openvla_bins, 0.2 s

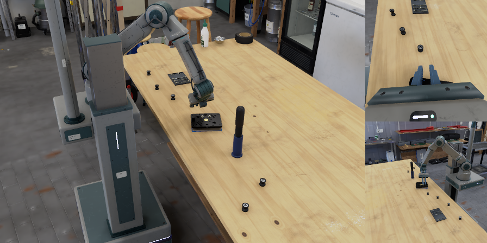R 81 -89 1857, -4 23 97, 97 -24 9, 17. Base. Camera 1006, -1 -84 -54

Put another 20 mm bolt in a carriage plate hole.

121 110 151 115 125 104 39 128 128 128
